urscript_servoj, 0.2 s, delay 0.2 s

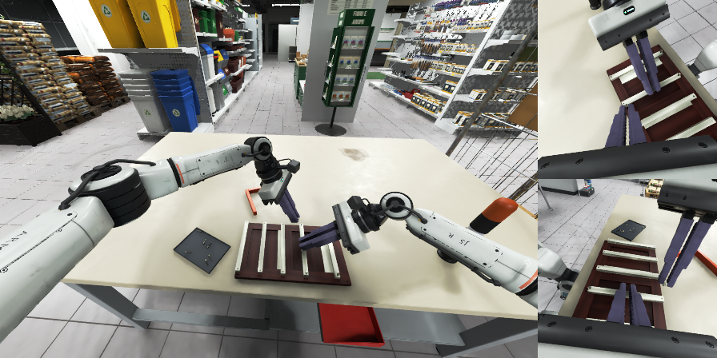R joints 50 46 -61 94 -76 60 -61, 468 -79 38, 0 75 -66, 100 0 0, 9. L joints 81 10 -87 58 -76 71 -65, 545 -50 63, -9 -44 -89, -95 31 -6, 6. Torso joints 297. Base. Head 4 38. Camera 156 6 519, 79 5 -61, 7 -100 0
servoj([0.8713, 0.8084, -1.0708, 1.6350, -1.3200, 1.0530, -1.0683]) # right
rq_move(237) # right
servoj([1.4154, 0.1726, -1.5202, 1.0174, -1.3235, 1.2423, -1.1356]) # left
rq_move(243) # left
set_torso([0.297])
set_base([0.000, 0.000, 0.0000])
set_head([0.0692, 0.6622])

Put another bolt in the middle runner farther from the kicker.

servoj([0.8707, 0.8060, -1.0744, 1.6323, -1.3238, 1.0543, -1.0673]) # right
rq_move(236) # right
servoj([1.3841, 0.0810, -1.5092, 0.8572, -1.2937, 1.2526, -1.1426]) # left
rq_move(255) # left
set_base([0.000, 0.000, -0.0002])
